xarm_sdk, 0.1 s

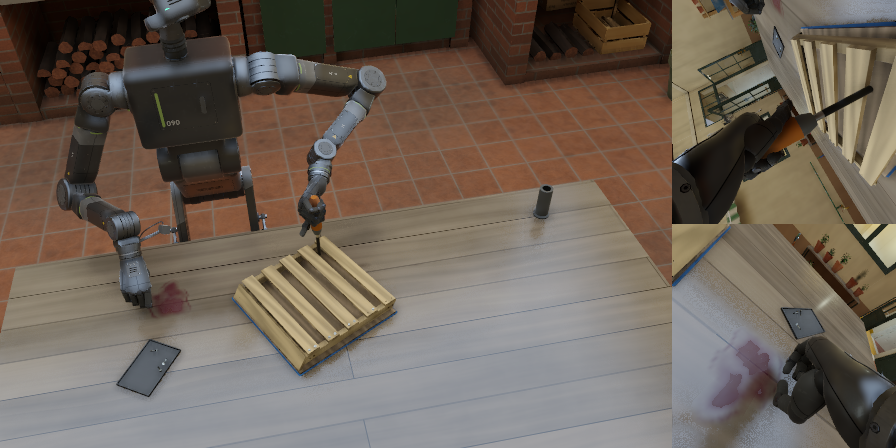R 402 -177 20, 0 0 -100, 99 11 0, 2, tips 18 34 107, 18 60 108, 7 44 74, -10 40 66, -21 39 60. L 404 322 193, 87 37 -32, -36 93 9, 0, tips 66 -96 78, 22 -30 71, 6 -28 61, -11 -27 54, -28 -39 69. Base. Camera 1691 161 1415, -72 10 -68, 18 98 -4
right.set_servo_cartesian([401.8, -176.9, 20.5, 179.8, 0.2, 96.0])
right.set_gripper_position(21)
right.move_thumb(17.7, 34.2, 106.7)
right.move_index(18.1, 59.7, 107.7)
right.move_middle(6.7, 43.5, 74.0)
right.move_ring(-9.6, 39.9, 65.9)
right.move_little(-21.4, 39.3, 59.5)
left.set_servo_cartesian([404.1, 321.5, 192.6, 164.0, 70.5, -174.2])
left.set_gripper_position(0)
left.move_thumb(66.0, -95.6, 78.4)
left.move_index(21.6, -30.0, 71.2)
left.move_middle(5.8, -28.3, 60.5)
left.move_ring(-11.0, -26.8, 53.9)
left.move_little(-27.7, -38.8, 68.6)
base.move(0.0, 0.0, 0.0)

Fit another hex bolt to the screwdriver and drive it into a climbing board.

right.set_servo_cartesian([401.9, -177.0, 20.4, 179.9, 0.2, 96.0])
right.set_gripper_position(16)
right.move_thumb(17.7, 34.3, 106.7)
right.move_index(17.9, 59.5, 107.6)
right.move_middle(6.6, 43.6, 74.2)
right.move_ring(-9.6, 39.9, 66.0)
right.move_little(-21.3, 38.9, 59.1)
left.set_servo_cartesian([404.0, 321.1, 193.0, 165.3, 70.3, -172.8])
left.move_thumb(64.3, -95.4, 80.1)
left.move_index(21.8, -29.4, 67.3)
left.move_middle(5.6, -30.7, 58.9)
left.move_ring(-11.1, -27.9, 50.6)
left.move_little(-27.8, -39.6, 67.4)
